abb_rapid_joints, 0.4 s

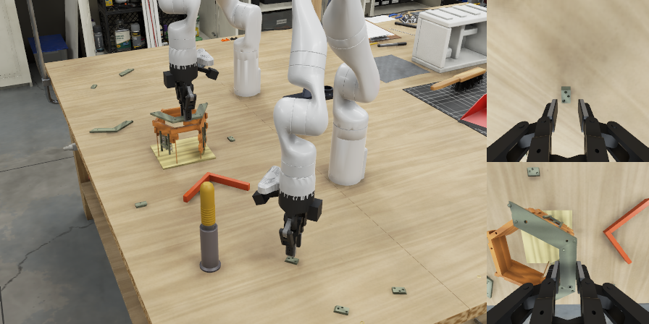R joints 30 43 -32 76 24 68 114, 432 71 169, 0 -1 -100, 3 100 -1, 22. L joints -31 34 12 116 -13 31 101, 366 579 54, 0 0 -100, -76 -66 0, 30. Camera 864 1395 827, -36 -78 -51, -91 42 0
T_ROB_R: MoveAbsJ [30.1,43.3,-32.4,75.5,23.6,68.4,113.8], vmax, fine, tool0;
T_ROB_R: g_MoveTo 22.0;
T_ROB_L: MoveAbsJ [-30.7,34.3,12.0,115.8,-13.0,30.9,100.7], vmax, fine, tool0;
T_ROB_L: g_MoveTo 30.0;

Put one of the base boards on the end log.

T_ROB_R: MoveAbsJ [30.1,43.6,-32.3,76.4,23.9,67.0,113.5], vmax, fine, tool0;
T_ROB_R: g_MoveTo 0.3;
